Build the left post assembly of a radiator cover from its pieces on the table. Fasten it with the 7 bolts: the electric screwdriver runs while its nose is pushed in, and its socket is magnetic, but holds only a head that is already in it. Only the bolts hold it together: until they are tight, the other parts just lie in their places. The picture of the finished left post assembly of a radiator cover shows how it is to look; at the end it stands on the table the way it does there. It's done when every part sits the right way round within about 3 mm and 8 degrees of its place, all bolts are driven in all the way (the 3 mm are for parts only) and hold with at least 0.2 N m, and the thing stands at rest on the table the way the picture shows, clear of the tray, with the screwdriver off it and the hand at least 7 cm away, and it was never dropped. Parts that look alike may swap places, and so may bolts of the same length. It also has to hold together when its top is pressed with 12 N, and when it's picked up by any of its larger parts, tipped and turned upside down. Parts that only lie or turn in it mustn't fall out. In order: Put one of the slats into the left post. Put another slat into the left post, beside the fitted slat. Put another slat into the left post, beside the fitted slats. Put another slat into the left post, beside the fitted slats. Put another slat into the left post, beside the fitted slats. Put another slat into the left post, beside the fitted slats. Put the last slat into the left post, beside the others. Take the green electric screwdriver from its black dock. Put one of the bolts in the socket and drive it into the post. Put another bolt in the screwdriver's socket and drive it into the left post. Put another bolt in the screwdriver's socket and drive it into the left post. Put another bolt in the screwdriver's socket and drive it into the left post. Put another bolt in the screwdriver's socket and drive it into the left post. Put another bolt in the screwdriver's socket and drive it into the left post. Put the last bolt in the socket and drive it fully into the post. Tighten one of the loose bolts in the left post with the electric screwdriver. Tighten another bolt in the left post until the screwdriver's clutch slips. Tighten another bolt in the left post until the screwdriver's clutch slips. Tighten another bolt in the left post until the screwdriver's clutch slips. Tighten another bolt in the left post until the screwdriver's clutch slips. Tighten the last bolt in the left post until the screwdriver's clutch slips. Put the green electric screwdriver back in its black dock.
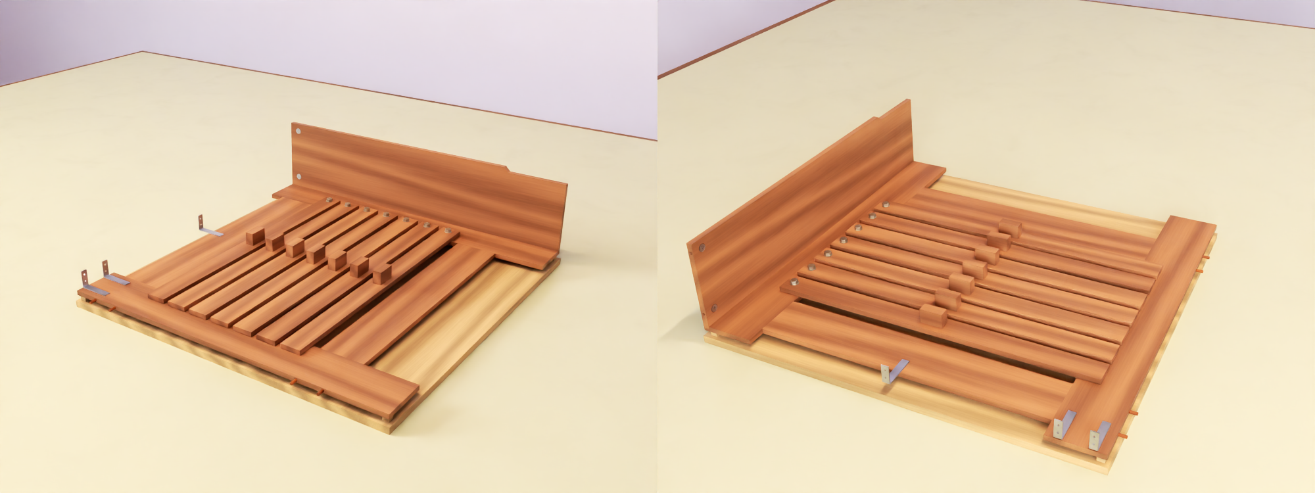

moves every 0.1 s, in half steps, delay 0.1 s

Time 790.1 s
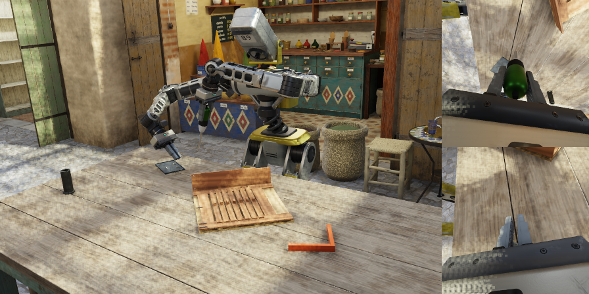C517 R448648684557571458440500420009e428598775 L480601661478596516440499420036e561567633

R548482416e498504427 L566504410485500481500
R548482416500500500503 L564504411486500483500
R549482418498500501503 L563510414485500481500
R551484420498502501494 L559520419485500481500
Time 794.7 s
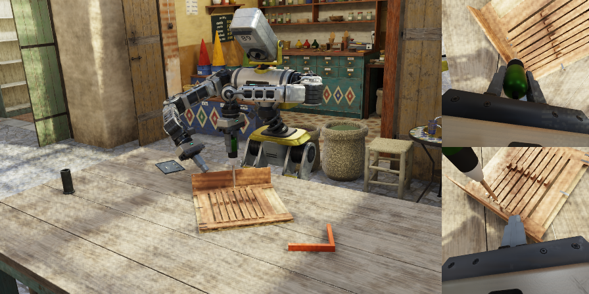C517 R478645634557570457440500420000e440601729 L503625631499600499440499420036e576574628

hold
hold
hold
hold
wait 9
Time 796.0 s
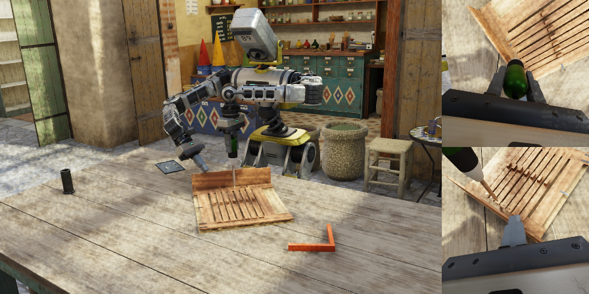C517 R478645634557570457440500420000e440601729 L503625631499600499440499420036e576574628

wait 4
L502500499
L503504501
L503506501
hold
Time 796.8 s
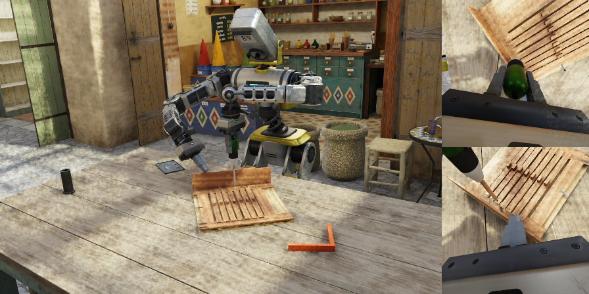C517 R478645634557570457440500420000e440601729 L504626631499600499440499420036e576575628

L500502500
hold
L500502500
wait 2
L502502499
L503502501
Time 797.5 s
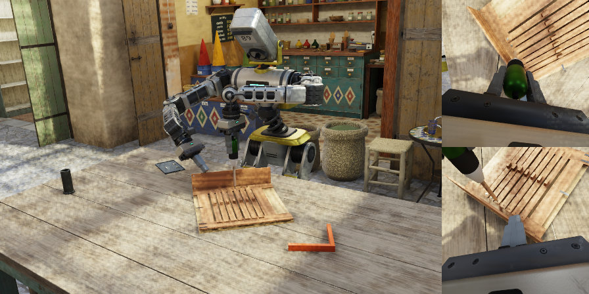C517 R478645634557570457440500420000e440601729 L504626631499600499440499420036e576575628

L501502502
L497502502
hold
L496502500
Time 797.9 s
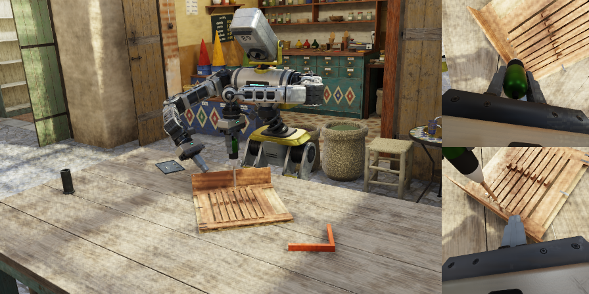C517 R478645634557570457440500420000e440601729 L504626631500600499440499420036e576575628

L496502498
L498502497
L500504496
L502504496
